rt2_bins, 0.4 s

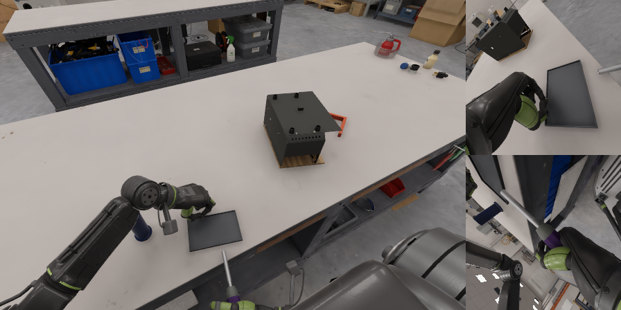R 178 -23 50, 31 86 40, 34 30 -89, 0, tips 35 64 103, 20 39 66, 5 37 67, -9 32 64, -23 35 63. L 419 -95 19, -5 -7 -100, -15 99 -6, 0, tips 18 -41 105, 19 -54 107, 6 -45 64, -10 -43 57, -22 -42 52. Base. Head -26 46. Camera 93 -37 607, 62 -31 -72, -44 -90 0

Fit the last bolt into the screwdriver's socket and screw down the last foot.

0 135 137 121 128 128 127 255 128 128 128 128 128 128 128 128 128 128 128 128 128 128 128 78 122 129 130 138 71 255 128 128 128 128 128 128 128 128 128 128 128 128 128 128 128 128 128 128 128 128
